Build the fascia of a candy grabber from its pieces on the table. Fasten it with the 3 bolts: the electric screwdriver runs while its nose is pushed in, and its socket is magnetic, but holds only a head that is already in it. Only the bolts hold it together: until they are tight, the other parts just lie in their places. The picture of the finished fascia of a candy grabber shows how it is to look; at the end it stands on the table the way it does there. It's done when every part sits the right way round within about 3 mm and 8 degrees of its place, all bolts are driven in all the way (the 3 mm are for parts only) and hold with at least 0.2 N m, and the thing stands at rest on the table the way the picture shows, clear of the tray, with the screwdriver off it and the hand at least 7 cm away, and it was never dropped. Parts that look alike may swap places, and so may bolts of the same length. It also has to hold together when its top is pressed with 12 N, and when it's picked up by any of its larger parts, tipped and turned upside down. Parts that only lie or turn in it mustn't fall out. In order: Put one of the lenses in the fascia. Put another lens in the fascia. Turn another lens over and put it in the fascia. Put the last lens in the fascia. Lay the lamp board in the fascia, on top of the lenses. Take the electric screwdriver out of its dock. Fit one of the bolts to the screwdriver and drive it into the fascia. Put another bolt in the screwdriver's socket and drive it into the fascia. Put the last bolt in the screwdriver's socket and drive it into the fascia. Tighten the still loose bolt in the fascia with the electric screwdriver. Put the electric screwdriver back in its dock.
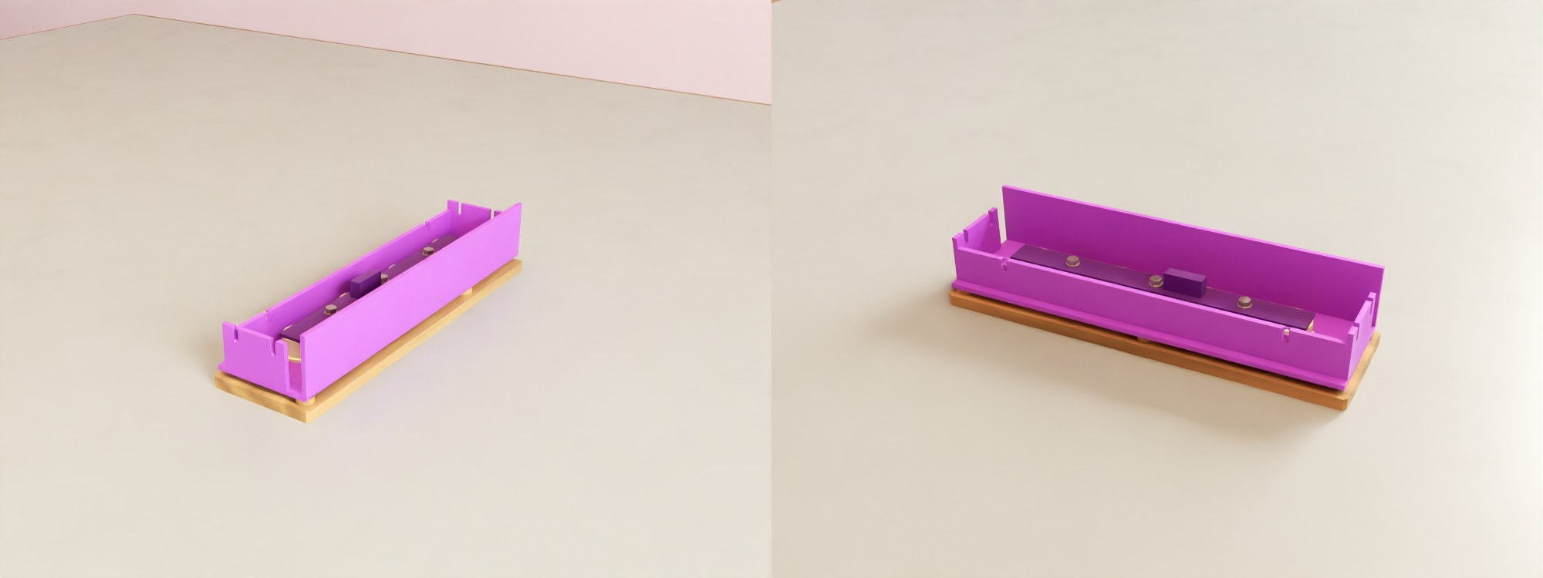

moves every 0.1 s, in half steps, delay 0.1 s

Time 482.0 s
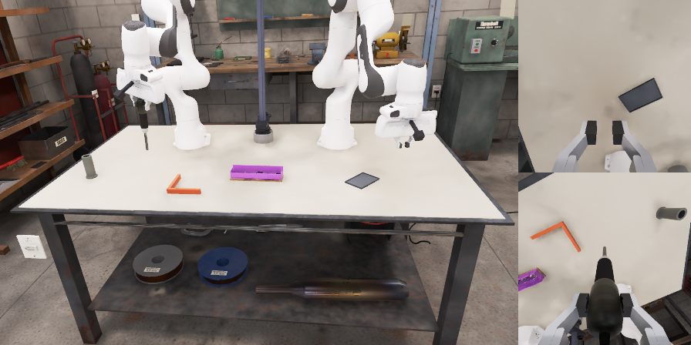C526 R380595587488599511415484550035e400508695 L619634556500600501401500490018e591512645

R402492518495506497500
R401492525495508497500
R402494531495508497500
R404496536495506497500
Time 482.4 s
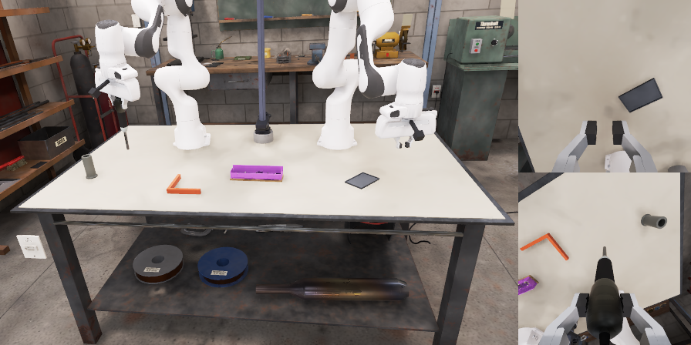C526 R359594591491599508417488555035e398508697 L619634556500600501401500490018e591512645

R405496540495506497500
R407496542495508497500
R408496544493508498500
R405498540493508498500
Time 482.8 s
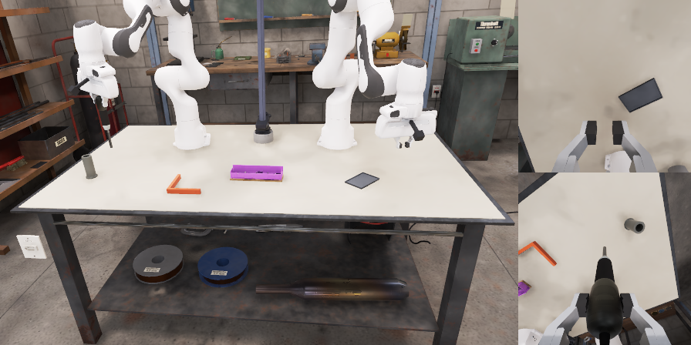C526 R339593600494600504420493559035e396509700 L619634556500600501401500490018e591512645

R404500536493508498500
R410506529496508499500
R417512521494508500500
R435518512496506501500
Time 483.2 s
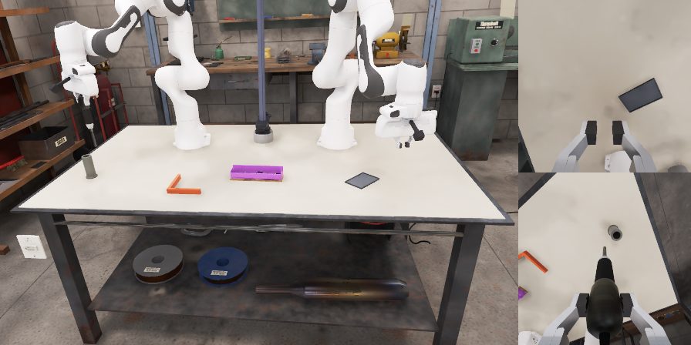C526 R317595608497600499423498564035e393509695 L619634556500600501401500490018e591512645

R452522508498504500500
R476522502498502500500
R490520500
R498510499
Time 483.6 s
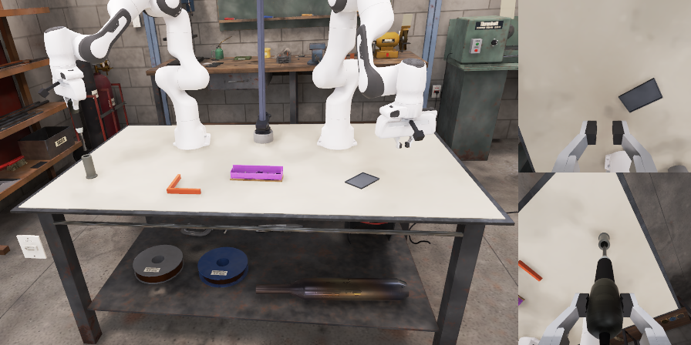C526 R310599609497600498425499566035e391509690 L619634556500600501401500490018e591512645

hold
R502498500
hold
hold
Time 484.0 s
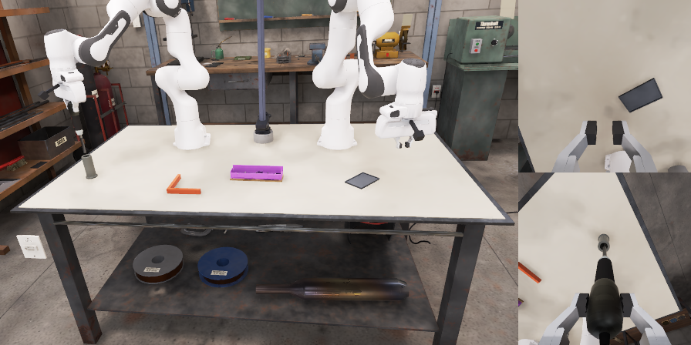C526 R310600609497600498425499566035e391509690 L619634556500600501401500490018e591512645

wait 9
R500502500
R502506500
R502512500
R500516500
